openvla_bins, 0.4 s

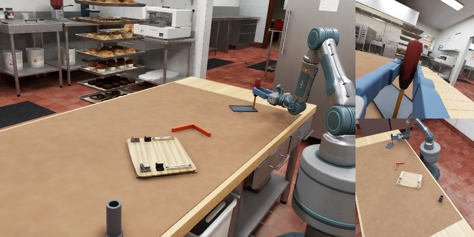R 462 -168 1843, -68 -43 60, 72 -21 66, 30. Base. Camera 609, 7 -93 -36

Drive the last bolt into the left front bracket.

128 115 122 128 128 128 1 128 128 128
